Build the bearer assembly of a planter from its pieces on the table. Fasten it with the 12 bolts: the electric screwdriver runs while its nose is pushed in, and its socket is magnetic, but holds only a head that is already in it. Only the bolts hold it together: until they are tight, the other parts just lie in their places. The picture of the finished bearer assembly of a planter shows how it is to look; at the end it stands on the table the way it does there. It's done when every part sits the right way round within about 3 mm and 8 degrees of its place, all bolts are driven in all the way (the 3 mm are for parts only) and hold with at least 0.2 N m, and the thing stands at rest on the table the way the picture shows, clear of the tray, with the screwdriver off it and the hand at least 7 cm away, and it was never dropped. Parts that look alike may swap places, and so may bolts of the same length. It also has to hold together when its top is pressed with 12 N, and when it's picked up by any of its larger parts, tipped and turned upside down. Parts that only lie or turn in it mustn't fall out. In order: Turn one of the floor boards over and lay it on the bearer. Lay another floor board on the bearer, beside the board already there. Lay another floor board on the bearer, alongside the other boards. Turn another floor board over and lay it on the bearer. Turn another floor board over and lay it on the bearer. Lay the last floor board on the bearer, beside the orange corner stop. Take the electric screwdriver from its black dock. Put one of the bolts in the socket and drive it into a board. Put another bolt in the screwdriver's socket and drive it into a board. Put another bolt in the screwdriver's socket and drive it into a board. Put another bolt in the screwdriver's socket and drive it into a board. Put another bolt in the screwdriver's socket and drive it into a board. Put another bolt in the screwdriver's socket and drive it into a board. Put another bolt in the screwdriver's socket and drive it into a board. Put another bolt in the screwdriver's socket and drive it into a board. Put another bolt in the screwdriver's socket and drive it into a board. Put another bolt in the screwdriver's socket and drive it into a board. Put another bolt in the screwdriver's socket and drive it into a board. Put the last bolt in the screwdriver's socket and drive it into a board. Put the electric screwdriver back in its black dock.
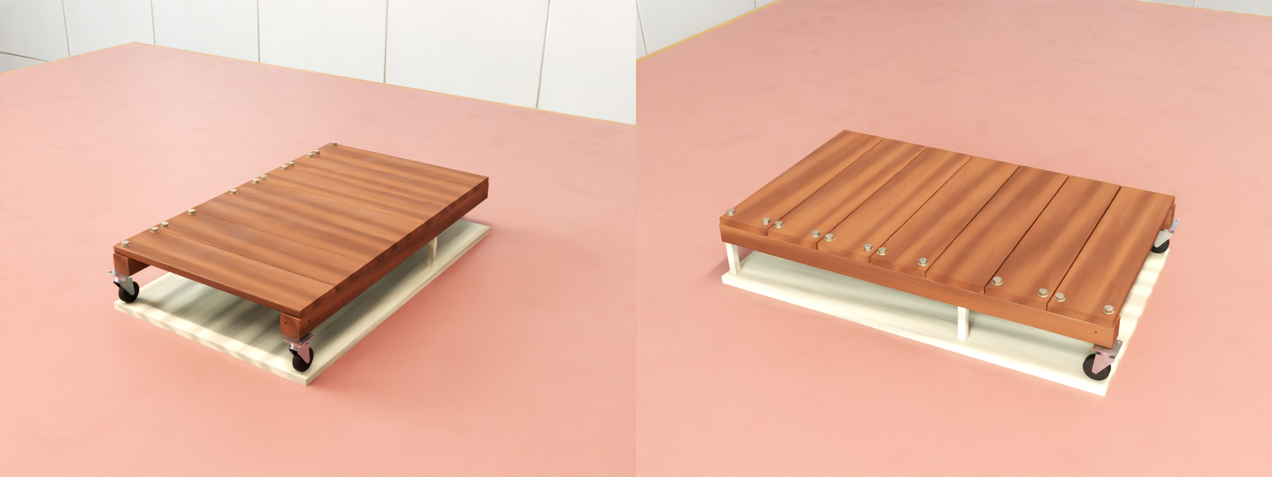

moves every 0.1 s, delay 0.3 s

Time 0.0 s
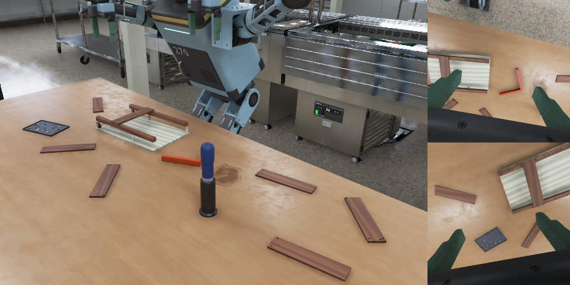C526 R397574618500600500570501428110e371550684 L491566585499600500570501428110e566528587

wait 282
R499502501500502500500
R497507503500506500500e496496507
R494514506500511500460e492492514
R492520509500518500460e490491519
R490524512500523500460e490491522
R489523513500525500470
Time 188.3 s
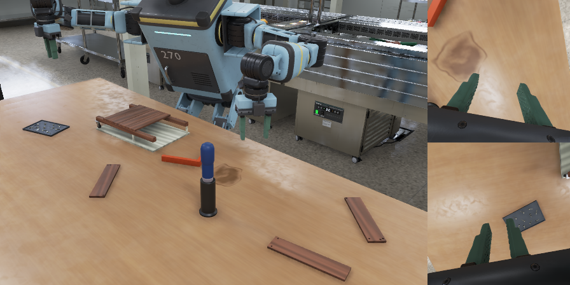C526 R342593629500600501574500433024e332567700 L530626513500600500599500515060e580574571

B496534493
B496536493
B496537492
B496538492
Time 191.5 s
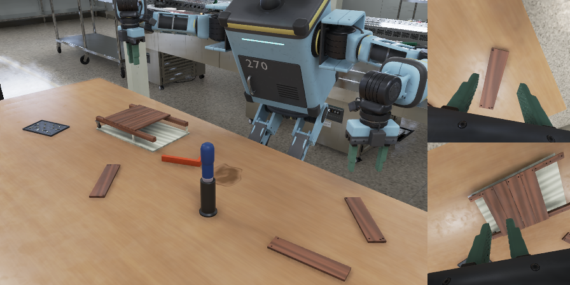C526 R425593606500600501564500423024e424567678 L595626466500600500600500501060e652574516

hold
hold
hold
hold
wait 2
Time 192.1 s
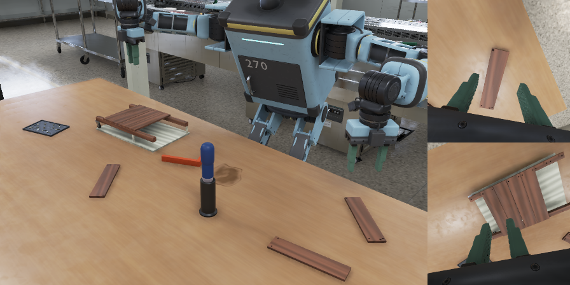C526 R425593606500600501564500423024e424567678 L595626466500600500600500501060e652574516

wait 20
L500503497
L500508494
L500516488
L500523482
L499527479
L497528479
L498528482
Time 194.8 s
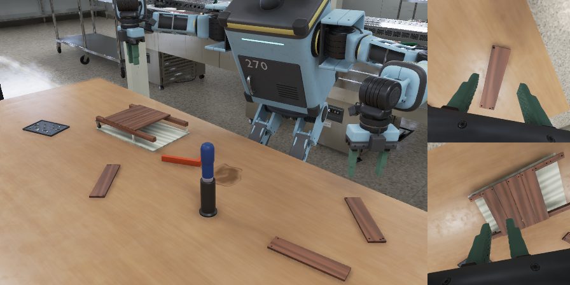C526 R425593606500600501564500423024e424567678 L595630463500600500600500501060e650575515

L500528487
L501524492499501500500
L500520495
L500514498500500500500
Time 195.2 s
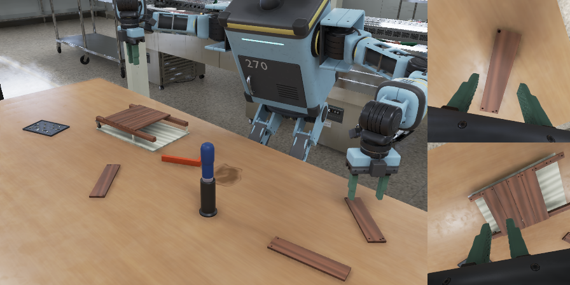C526 R425593606500600501564500423024e424567678 L594642454500600501600500501060e643580512

L500509500
L501504500
hold
hold
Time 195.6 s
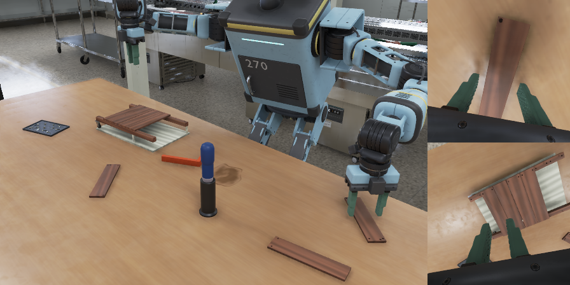C526 R425593606500600501564500423024e424567678 L594651452500600500600500500060e640583511

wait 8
L500501500
L500502500
L500503500
L500504500
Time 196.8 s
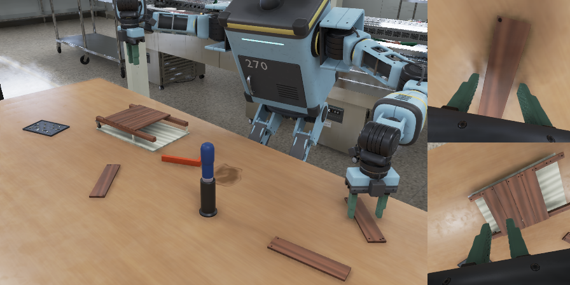C526 R425593606500600501564500423024e424567678 L594652452500600500600500501060e640584511

L500504500
L500503500
L500502500
L500502500
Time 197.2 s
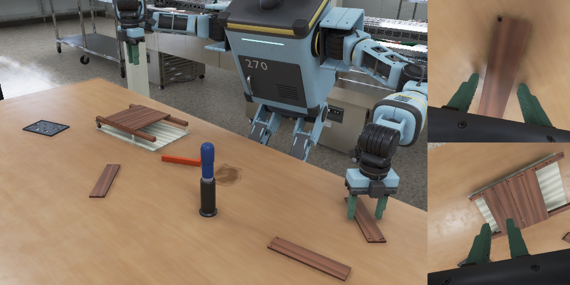C526 R425593606500600501564500423024e424567678 L594653452500600500600500501060e640584511

L500502500
L500502500
L500500500
hold
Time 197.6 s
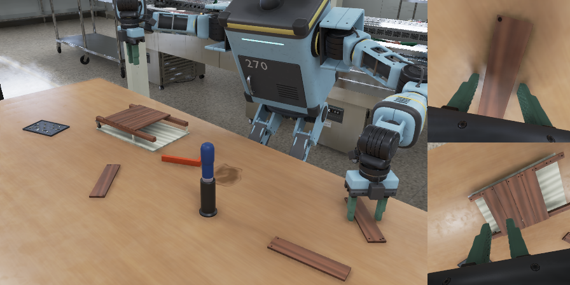C526 R425593606500600501564500423024e424567678 L594654452500600500600500501060e640584511

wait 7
L500499499500500500492
hold
hold
hold
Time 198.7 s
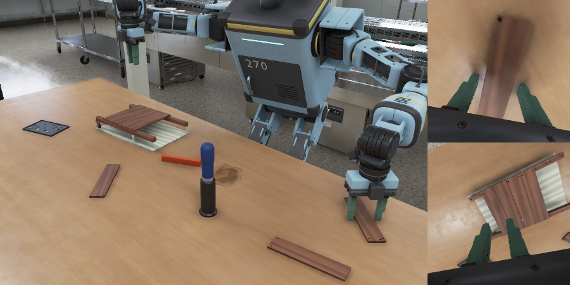C526 R425593606500600501564500423024e424567678 L594654452500600500600500501060e640584511

L500500500500500500483
hold
hold
hold
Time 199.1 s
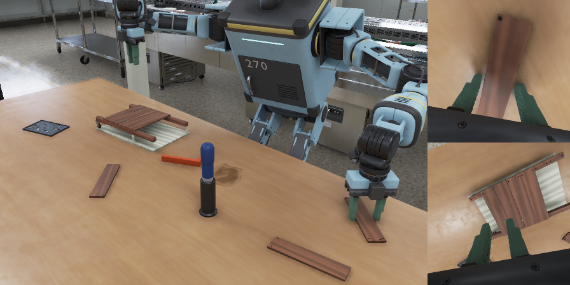C526 R425593606500600501564500423024e424567678 L594654451500600500600500501045e640584511

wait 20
R501500499500500499506 L500498500
R505502498500499497500 L500490501
R509504495499498494500 L498479501499501500500
R515506492498497490500 L490468502496503502500
R519507490498497485500 L479462503493506504500
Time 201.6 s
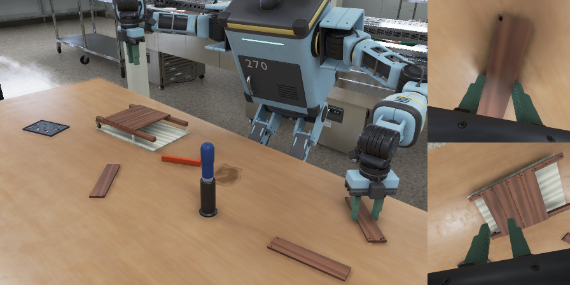C526 R425593606502600501564499423030e424567678 L594653451500600500600500500042e640584511

R521507490497497483500 L466468506489511506500
R521506490497497482500 L455477509485515508500
R521505491498498482500 L451484510483516510500
R521504491499500481500 L450486510484516511500
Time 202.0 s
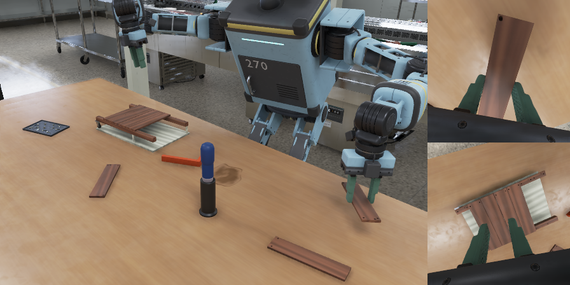C526 R432596602519598498566486426030e424568676 L588639452496600492600504493042e643580512

R520503491499501481500 L450488513485517511500
R519501490499501481500 L449488517486518512500
R519499491500502482500 L450487521486518512500e498501499
R518498492501504482500e500504498 L451487524487517512500
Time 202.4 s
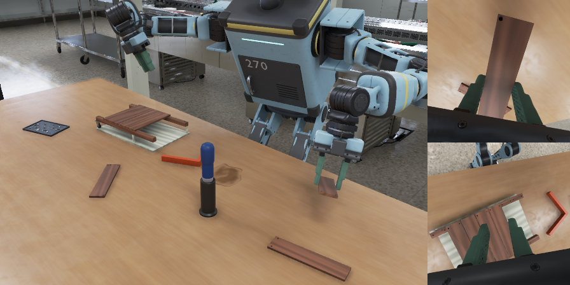C526 R441598598546589496561466428030e423571674 L566632457477593472594513467042e645580513

R516498492501505482500 L451487527488517513500
R515498492501505482500 L451487530489518513500
R516499491502506481500 L452488534489519512500
R515498490503507482500 L454486537489519513500
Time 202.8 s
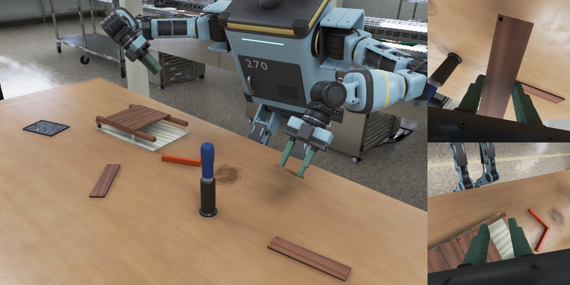C526 R449598594568573494546451426030e423574673 L544626467453580463578519441042e644581512

R513497490504507483500 L455487537491518513500
R512496490505508483500 L457487535492518513500
R511497490505509483500 L460486538492519513500
R510497489505509484500 L463485542493520514500
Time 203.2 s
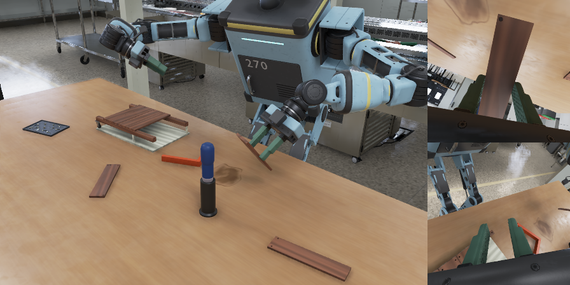C526 R456597590585552489524444421030e423578672 L523621482429563468554520418042e640585511

R509497489506509485500 L465485543493520514500e484505496
R508498487507510485500 L467487545494520513500
R506499487508511486500 L471487547495520513500
R505499487508511486500 L474486550496521513500e479487492
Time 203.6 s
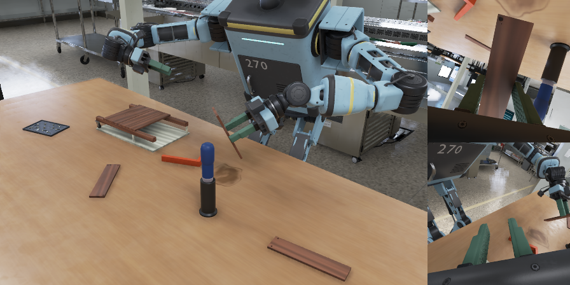C526 R461595585593531480499448415030e424582672 L506615499411544486524518405042e633590510

R506499486508510487500e501502503 L477485551496522513500
R506501484509511488500 L478485552497522513500e467461489
R505503483510511488500 L482486552498522513500
R505505483511511488500 L487489552499523512500
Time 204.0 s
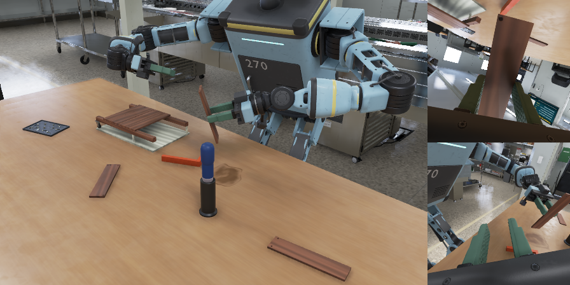C526 R463595580594514468475461411030e424585674 L493608521404525513490512401042e624588507

R507505483511511489500 L491489546499521511500
R510506483510511491500 L494491539500518509500
R513507481509509492500 L496493527500512506500
R515505479508508493500 L498495516500507504500
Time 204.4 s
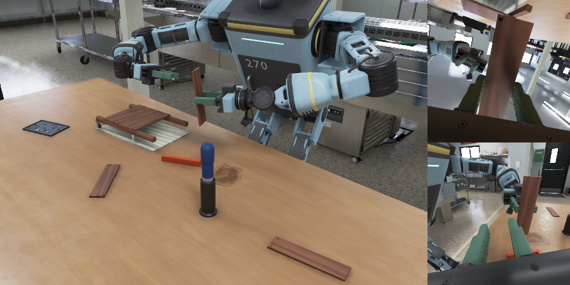C526 R466597572589503454455482412030e425586674 L486603543411507544456504410042e609575504

R518503480506505496500 L500498507
R520501483 L500500502500501500500
R520500485500501500500e499502485 L500500500
R518500487500501500500
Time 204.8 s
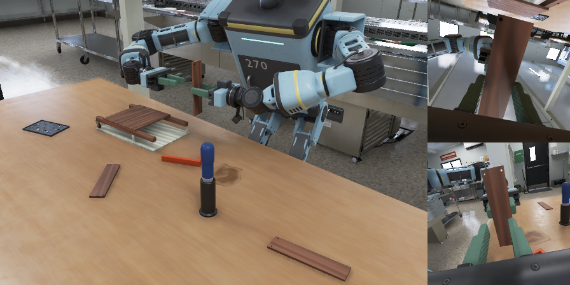C526 R472599564582500443443499418030e425589672 L485600554419500558442500419042e600572504

R513500491
R508500495
hold
hold
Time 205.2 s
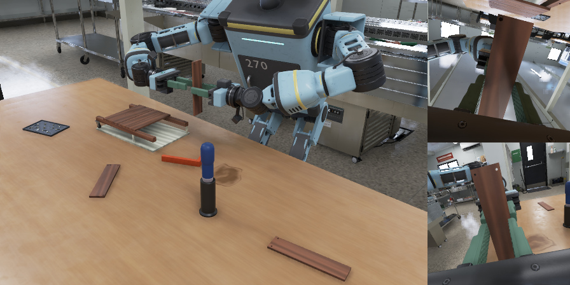C526 R480599557582500442442500418030e425590666 L485600554419501558442500419042e599572504

R500500500
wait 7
R501500500
R502500499
R503501498
R504501497
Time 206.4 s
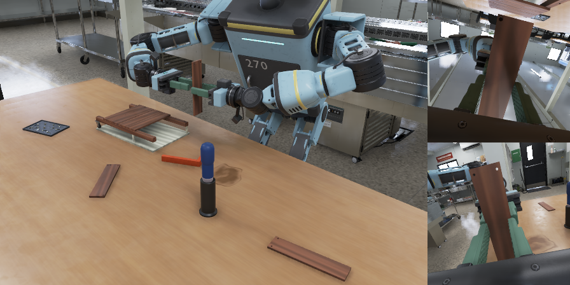C526 R481599556582501442442500418030e425591664 L485600554419501558442500419042e600572504

R504501498
R503501498
R503501498
R503501498
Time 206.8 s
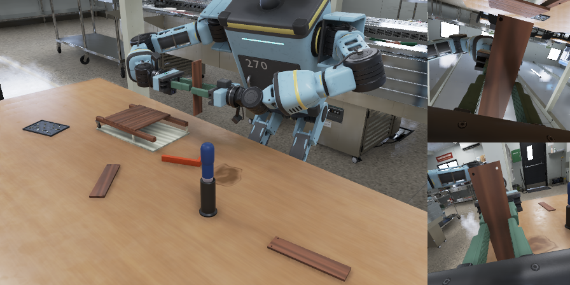C526 R483599556582500442442500418030e425591663 L485600554419501558442500419042e600572504

R503500498
R502500498
hold
R501500499
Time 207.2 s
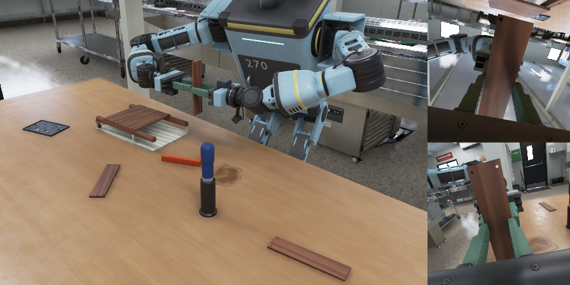C526 R484600555582501442442500418030e425592662 L485600554419501558442500419042e600572504

R501500498
R502500498
R502500498
R500500500 L500500500
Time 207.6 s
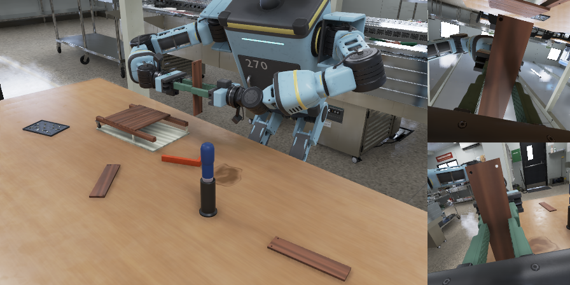C526 R485600554582501442442500418030e425592661 L485600554419501558442500419042e600572504

hold
hold
hold
hold
hold
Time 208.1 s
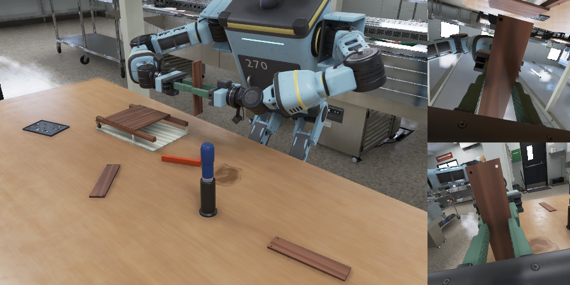C526 R485600554582501442442500418030e425592661 L485600554419501558442500419042e600572504

hold
R500500500500500500506
R499499500
R499497501500500500514
R499492501
R500487500
R501486499
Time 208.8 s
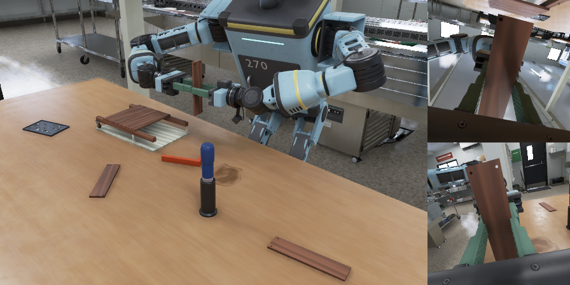C526 R485600554582501442442500418043e425592661 L485600554419501558442500419042e600572504

R501486500
R501489499
R502494498
R502498498
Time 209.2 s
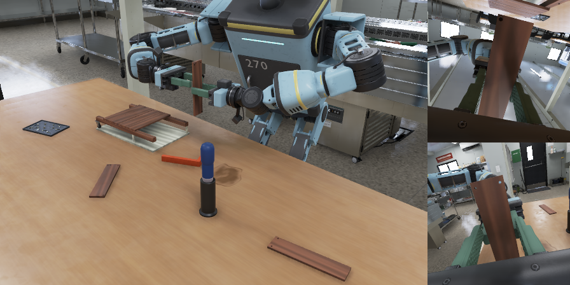C526 R485594554582501442442500418050e425590661 L485600554419501558442500419042e600572504

hold
hold
R500500500500500500484
hold
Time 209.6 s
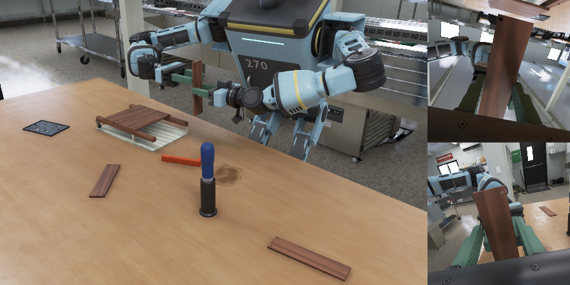C526 R485592553582501442442500418050e424589661 L485600554419501558442500419042e600572504

hold
hold
hold
R500500500500500500492
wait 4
L500500500500500500518
hold
L502499498
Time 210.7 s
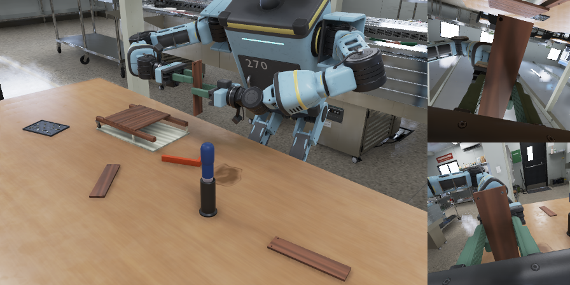C526 R485592553582501442442500418042e424589661 L485600554419501558442500419042e600572504

L508499494
L514499490
L521500485
L526500482
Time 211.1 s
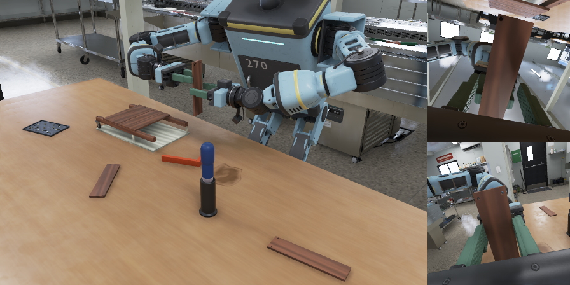C526 R485592553582501442442500418042e424589661 L485600553419501558442500419060e600571504

L525501482
L520501485
L511501493
L503500498
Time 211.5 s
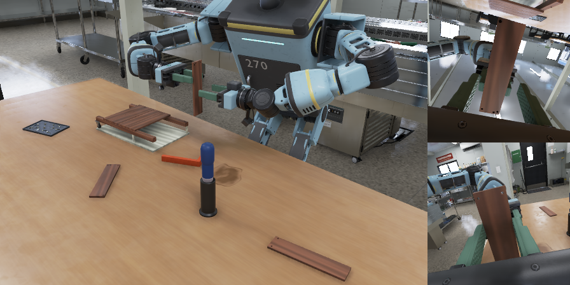C526 R485592553582501442442500418042e424589661 L494600547419501558442500419060e609569504

L500500500
hold
hold
hold
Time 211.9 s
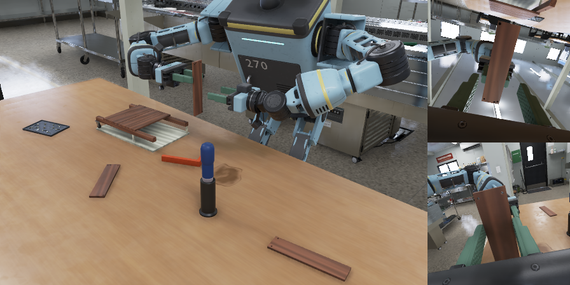C526 R485592553582501442442500418042e424589661 L499600543419501558442500419060e614567504

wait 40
R500501501499499501500 L500500498500498499500
R501503504497496505500 L501500490499494497500
R503506509495493510500 L503499480498488495500
R504511515492488517500 L506498468498480491500
R503515520490483522500 L510498459498475487500
R501517521489481525500 L515500454499473485500
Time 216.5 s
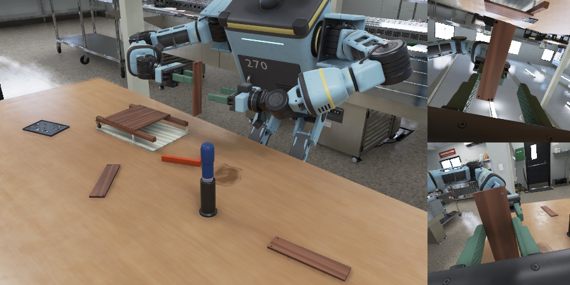C526 R485593555584503445446494416042e424589660 L500600540415504553447501415060e616567504

R498518520490482526500e497484493 L520501454500473484500
R494519519491482526500 L524501457501474483500
R490520519492482526500 L528500461502475483500
R488521519493482527500 L531500463503475483500e520498508
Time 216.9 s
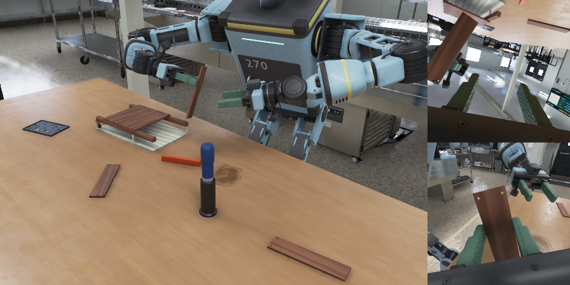C526 R486599563590526465474467409042e424585659 L505600522404523518483506402060e630567507

R485521518494483528500e499484495 L534501464505476482500
R482520516495483528500 L539501467507477482500
R478518515496484528500 L542499471507478482500
R476519514497485528500 L544501477509480481500
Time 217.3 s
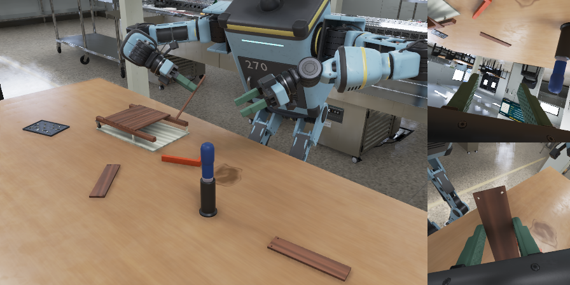C526 R482609571580558484515454412042e423579656 L518600505413547484523509403060e642567511

R472515513497485530500 L545499481511482480500
R469512513498486530500e500484498 L547500487512483480500
R467509512500488529500 L549499492513485481500
R469505510500490527500 L551498495514487481500
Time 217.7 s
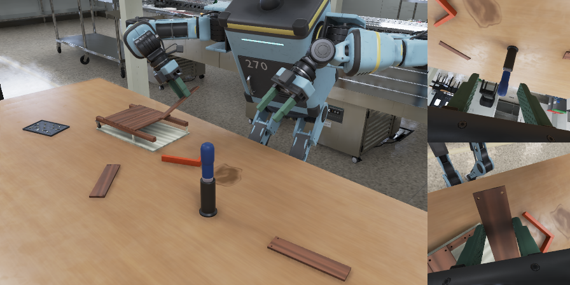C526 R472616578551586495554464424042e422573655 L537600493437571467554509417060e648562514

R474503508500493522500 L551497497515488481500e506491505
R482502506500496515500 L549496501516490481500
R489501503500497509500 L547493504516493482500
L542492505515495484500
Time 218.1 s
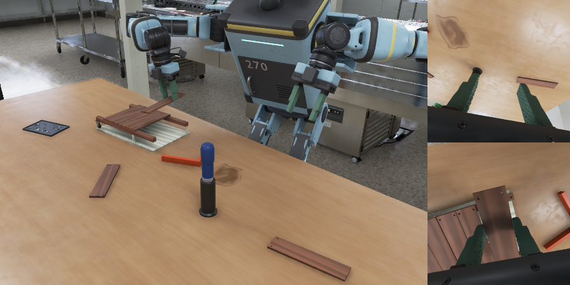C526 R458620583511599500576491435042e423567654 L559599490467591473573506432060e652559517

R499499500 L534490505513496487500
L522492504509498491500
L512496502505500494500
L504499500502500497500
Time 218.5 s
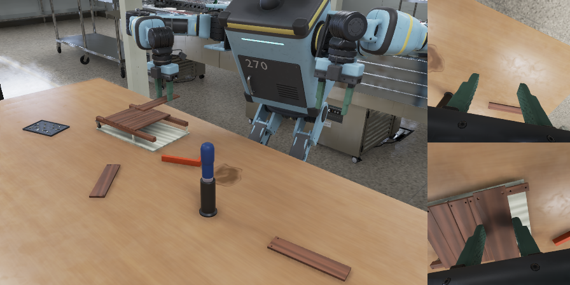C526 R454620584500600500578500438042e423565655 L578596492493600493581501441060e654557519

L501500499
hold
hold
hold
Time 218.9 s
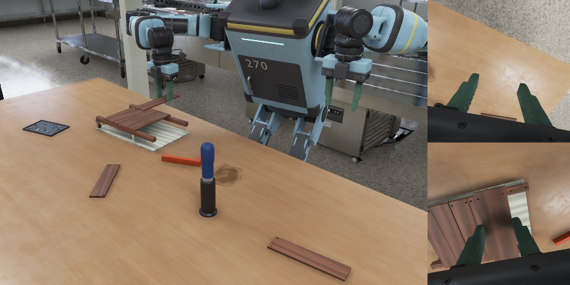C526 R454620584500600500578500438042e423565655 L583594493500600500581500442060e654556519

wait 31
R500504499
R499511497500500501500
R498521494
R497529493499500501500
R497529493
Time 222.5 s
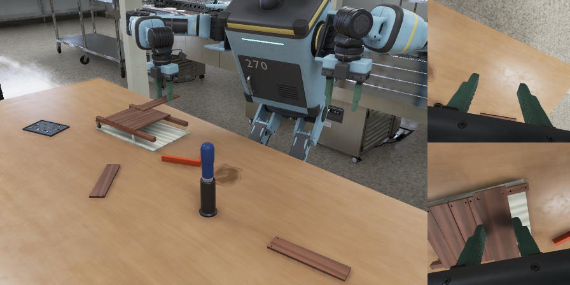C526 R454621584500600500578500438042e423565655 L583594493500600499581499442060e653556519

R498523493
R499516495
R500510498
R501507499
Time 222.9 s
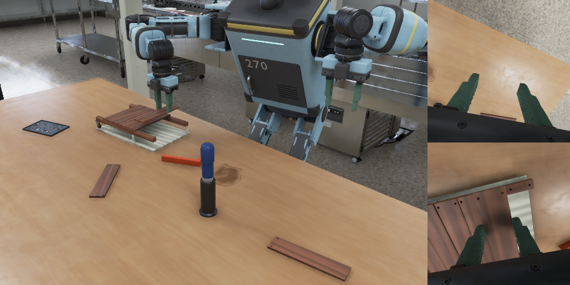C526 R453632581499600500578501438042e423570652 L583594493500600499581499442060e653556518

R501506500
R500504500
R500503500
hold
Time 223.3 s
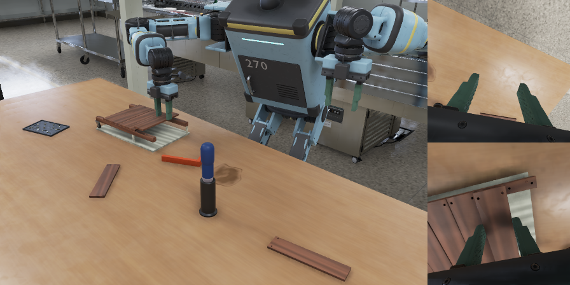C526 R453637580499600500578501438042e423573650 L583594493500600499581499442060e653556519

hold
hold
hold
hold
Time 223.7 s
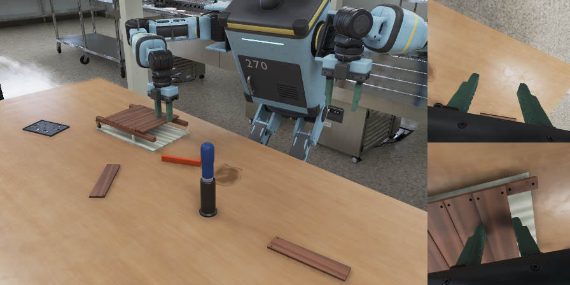C526 R453639580499600500578501438042e423574650 L583594493500600499581499442060e653556519

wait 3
R499500500
R499500500500499500500
R499501500
R500501500
hold
R501501500
hold
R500502500
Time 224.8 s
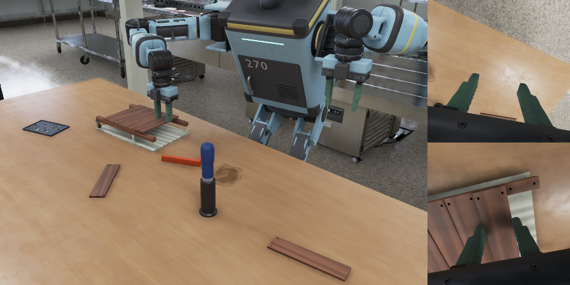C526 R453639580499600500579501438042e423574650 L583594493500600499581499442060e653556519

R500502500
R500502500
hold
R500500500
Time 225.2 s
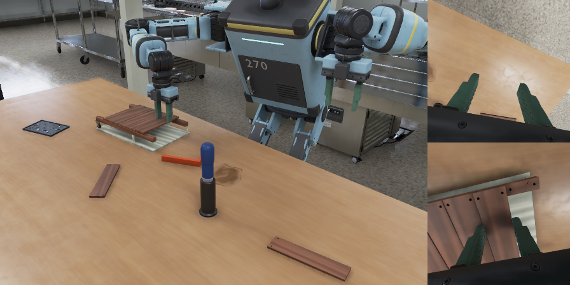C526 R453639580499600500579501439042e423574650 L583594493500600499581499442060e653556519

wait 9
R500500500500500500515
R500500500500500500508
hold
hold
